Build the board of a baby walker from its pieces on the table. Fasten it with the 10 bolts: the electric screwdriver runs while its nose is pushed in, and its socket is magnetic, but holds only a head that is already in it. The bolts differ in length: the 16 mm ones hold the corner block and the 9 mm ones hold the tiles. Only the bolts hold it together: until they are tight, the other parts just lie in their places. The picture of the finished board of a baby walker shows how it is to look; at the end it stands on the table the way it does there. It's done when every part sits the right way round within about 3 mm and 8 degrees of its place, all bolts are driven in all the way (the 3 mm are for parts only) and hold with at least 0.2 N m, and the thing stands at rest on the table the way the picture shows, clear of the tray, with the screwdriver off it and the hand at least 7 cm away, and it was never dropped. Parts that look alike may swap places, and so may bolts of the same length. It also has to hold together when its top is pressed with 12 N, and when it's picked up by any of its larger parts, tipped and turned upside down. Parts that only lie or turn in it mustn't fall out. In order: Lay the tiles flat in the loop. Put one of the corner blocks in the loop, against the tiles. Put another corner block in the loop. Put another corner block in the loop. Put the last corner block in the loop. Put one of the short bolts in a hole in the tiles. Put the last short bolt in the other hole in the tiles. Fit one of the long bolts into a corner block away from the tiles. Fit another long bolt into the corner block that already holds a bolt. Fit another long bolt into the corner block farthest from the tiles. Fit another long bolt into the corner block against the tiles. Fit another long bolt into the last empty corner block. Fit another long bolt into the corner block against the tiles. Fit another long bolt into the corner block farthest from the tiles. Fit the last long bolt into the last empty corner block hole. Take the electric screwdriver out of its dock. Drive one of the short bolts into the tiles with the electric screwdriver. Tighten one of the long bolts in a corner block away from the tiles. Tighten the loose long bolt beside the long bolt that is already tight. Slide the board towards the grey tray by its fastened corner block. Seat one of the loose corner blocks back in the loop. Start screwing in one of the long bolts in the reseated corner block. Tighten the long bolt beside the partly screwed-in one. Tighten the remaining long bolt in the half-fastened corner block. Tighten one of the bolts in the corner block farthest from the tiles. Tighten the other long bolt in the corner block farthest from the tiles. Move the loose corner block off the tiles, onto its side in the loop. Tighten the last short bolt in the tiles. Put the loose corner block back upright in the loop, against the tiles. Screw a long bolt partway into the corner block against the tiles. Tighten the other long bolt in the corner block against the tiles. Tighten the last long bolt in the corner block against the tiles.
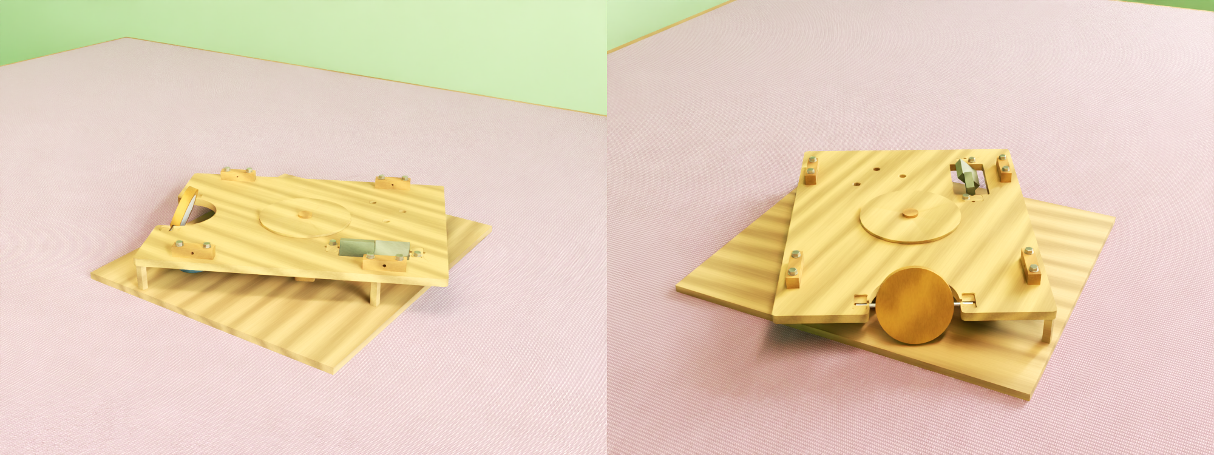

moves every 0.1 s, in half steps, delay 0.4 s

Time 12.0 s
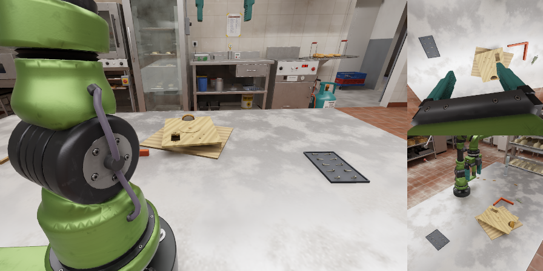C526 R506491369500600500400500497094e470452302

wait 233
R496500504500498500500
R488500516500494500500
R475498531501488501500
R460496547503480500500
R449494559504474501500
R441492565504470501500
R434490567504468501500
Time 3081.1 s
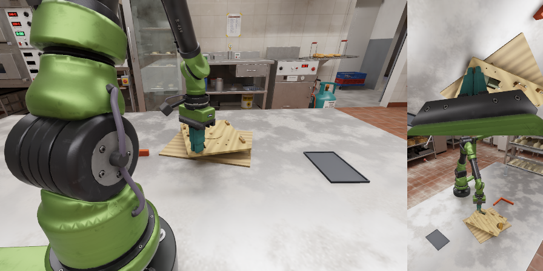C526 R489573368499600499430500571005e473457320

R502504504501532499500
R502504504500530500500
R501504501500528500500
R501504501501524499500e504502501
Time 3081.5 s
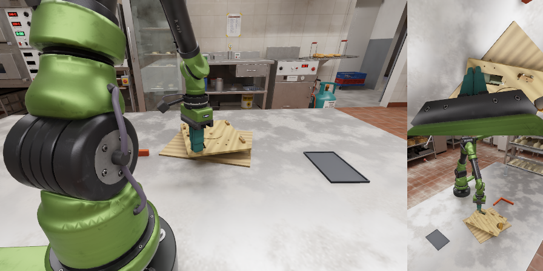C526 R489573368499600499448500585005e472457320

R501504501500516500500
R501504501500508500500
hold
hold
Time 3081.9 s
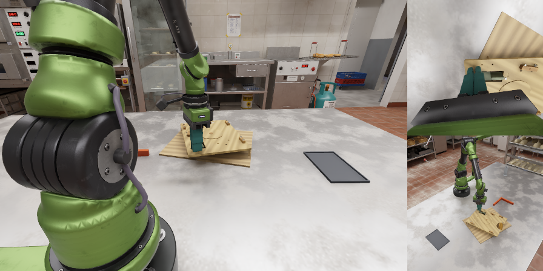C526 R489573369499600499468500595005e471457321

hold
R503504500500500500515
R503504500500498500508
hold
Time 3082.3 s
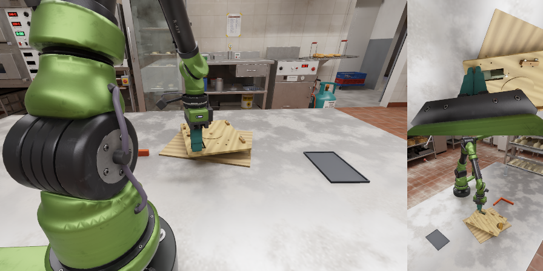C526 R489573369500600500476500597005e471457321

hold
hold
R500500500500496500500
R499498499500488500500
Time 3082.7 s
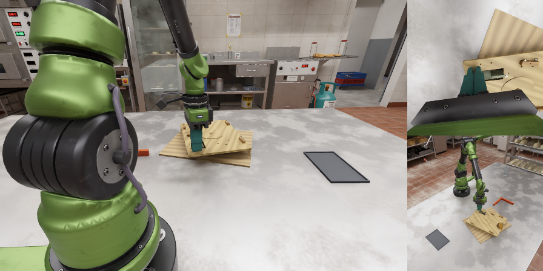C526 R489573369499600500475500597005e471457321

R501498499500478500500
R501498499500468500500
R501498499500464500500
R501498496500462500500
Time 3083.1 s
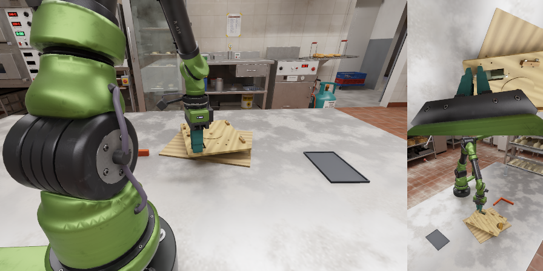C526 R489573369499600500474500597013e471458321

R501500496500462500500
R503500497500462500500
R503500497500464500500
R503500497500464500500
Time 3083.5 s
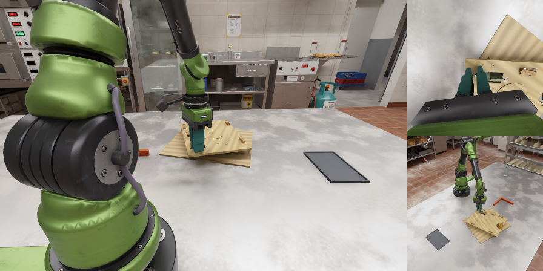C526 R489573369500600500454500589013e472457320

R501500499500462500500
R501500499500462500500
R501500499500464500500
R503500497500464500500
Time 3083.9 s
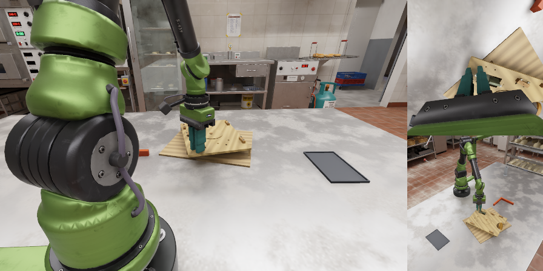C526 R490573368500600500432500573013e473457319

R503500497500462500500
R503500500500462500500
R503500500500462500500
R501500499500464500500
